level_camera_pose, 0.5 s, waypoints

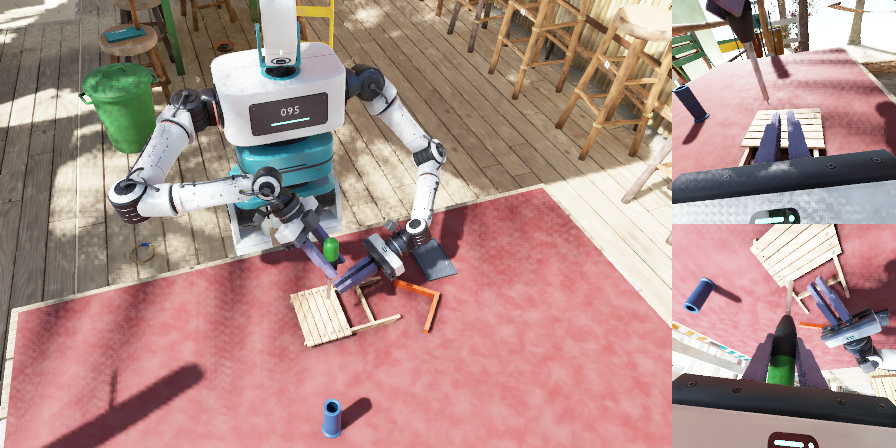R 11 940 770, 58 78 -25, 40 0 92, 35. L 27 1094 827, -82 32 -48, -50 2 87, 11. Base. Camera 1186, 1 72 69, 100 -1 0
R503735443558578475540500592035 L507773457418532452450502587011 B500500500

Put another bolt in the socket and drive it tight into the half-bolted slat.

R496746428561577482529500596000 L493783447432570476467501594000
